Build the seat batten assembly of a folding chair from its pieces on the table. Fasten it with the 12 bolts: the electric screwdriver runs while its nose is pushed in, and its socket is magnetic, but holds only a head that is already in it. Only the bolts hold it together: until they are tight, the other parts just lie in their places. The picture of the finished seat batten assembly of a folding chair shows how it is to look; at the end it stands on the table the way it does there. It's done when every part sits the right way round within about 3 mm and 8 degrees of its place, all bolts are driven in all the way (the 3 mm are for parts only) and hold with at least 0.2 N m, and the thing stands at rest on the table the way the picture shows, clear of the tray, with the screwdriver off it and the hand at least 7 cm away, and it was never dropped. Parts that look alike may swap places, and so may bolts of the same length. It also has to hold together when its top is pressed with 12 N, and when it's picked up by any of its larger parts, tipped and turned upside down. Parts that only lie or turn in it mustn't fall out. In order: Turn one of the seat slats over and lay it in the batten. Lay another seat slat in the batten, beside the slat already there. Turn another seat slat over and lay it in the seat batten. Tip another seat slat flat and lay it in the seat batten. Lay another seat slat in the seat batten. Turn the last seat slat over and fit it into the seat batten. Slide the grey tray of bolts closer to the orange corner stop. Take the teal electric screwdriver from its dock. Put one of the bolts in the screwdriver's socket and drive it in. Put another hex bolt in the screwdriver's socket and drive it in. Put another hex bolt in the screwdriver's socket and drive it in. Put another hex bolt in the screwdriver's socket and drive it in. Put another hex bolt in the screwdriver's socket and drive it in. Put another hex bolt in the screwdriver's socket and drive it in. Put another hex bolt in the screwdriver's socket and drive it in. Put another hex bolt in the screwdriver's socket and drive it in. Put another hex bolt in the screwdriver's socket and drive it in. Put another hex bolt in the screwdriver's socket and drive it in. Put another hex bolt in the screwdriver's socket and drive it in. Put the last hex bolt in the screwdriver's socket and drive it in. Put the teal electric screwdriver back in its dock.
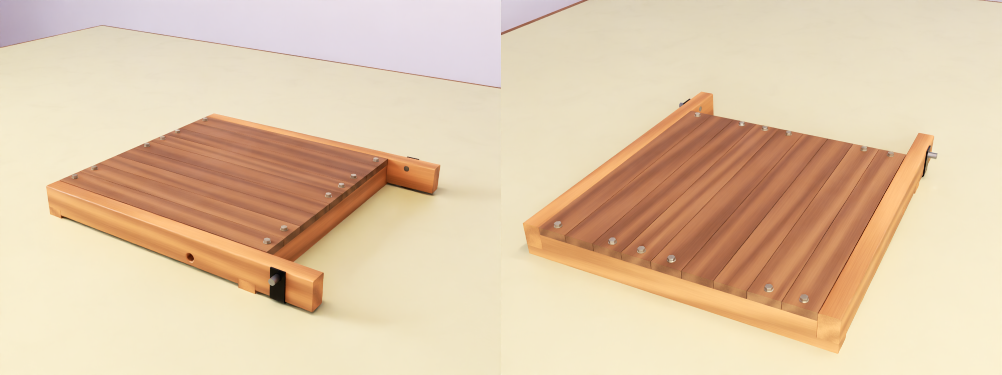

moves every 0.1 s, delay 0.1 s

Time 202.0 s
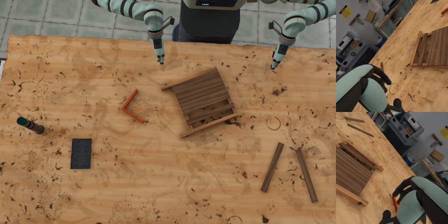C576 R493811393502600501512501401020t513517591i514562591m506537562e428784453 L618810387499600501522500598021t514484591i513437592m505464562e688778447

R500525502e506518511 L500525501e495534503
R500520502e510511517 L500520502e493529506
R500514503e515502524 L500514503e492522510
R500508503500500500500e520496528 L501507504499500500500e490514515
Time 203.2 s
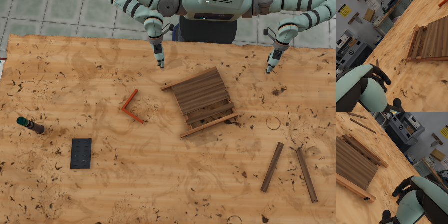C576 R493823394503600500513499401020t513517591i514562591m506537562e433780465 L618823388498600500522501598021t514484591i513437592m505464562e687788450

Re509512505 Le491503508
Re509512505 Le491503508
Re509512505 Le491503508
Re509512505 Le491503508
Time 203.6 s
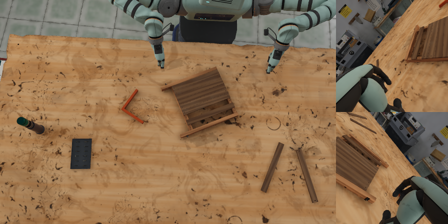C576 R493823394503600500513499401020t513517591i514562591m506537562e433780465 L619823388498600499522501598021t514484591i513437592m505464562e687788450

Re509512505 Le491503508
Re509512505 Le491503508
Re509512505 Le491503508
Re509512505 Le491503508
Re509512505 Le491503508
Re509512505 Le491503508
Re509512505 Le491503508
Re509512505 Le491503508
Re509512505 Le491503508
Re509512505 Le491503508
Re509512505 Le491503508
Re509512505 Le491503508
Re509512505 Le491503508
Re509512505 Le491503508
Re509512505 Le491503508
Re509512505 Le491503508
Re509512505 Le491503508
Re509512505 Le491503508
Re509512505 Le491503508
Re509512505 Le491503508
Re509512505 Le491503508
Re509512505 Le491503508
Re509512505 Le491503508
Re509512505 Le491503508
Re509512505 Le491503508
Re509512505 Le491503508
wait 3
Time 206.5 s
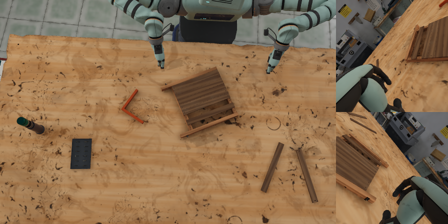C576 R493823394502600500512500401020t513517591i514562591m506537562e432781464 L619823388499600500521500598021t514484591i513437592m505464562e687788449

hold
hold
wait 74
L501498500499499500500
L504497498499498500500
